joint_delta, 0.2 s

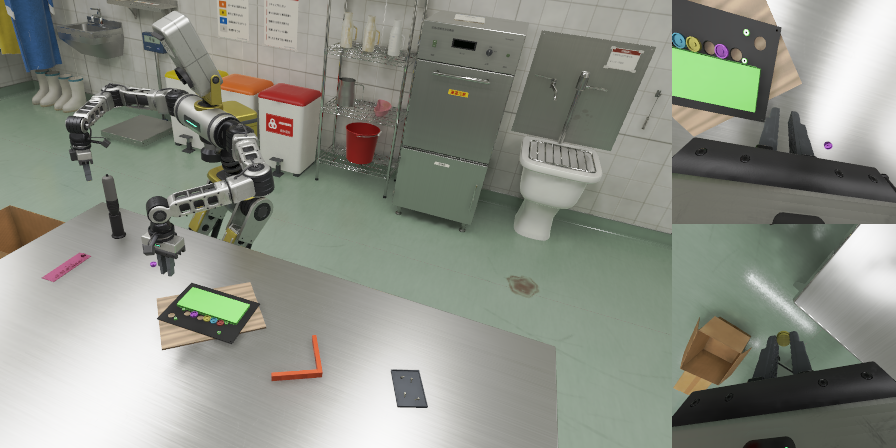R joints 84 61 -89 108 -95 86 59, 420 -279 106, 0 0 -100, 20 98 0, 17. L joints 92 71 -101 90 -90 81 48, 441 424 100, 0 1 -100, 48 -88 -1, 14. Torso joints 361. Base. Camera 862 1500 986, -61 -59 -53, -73 68 9

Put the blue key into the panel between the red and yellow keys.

R499500499500499499500492 L494446511529499505582500 B500500500
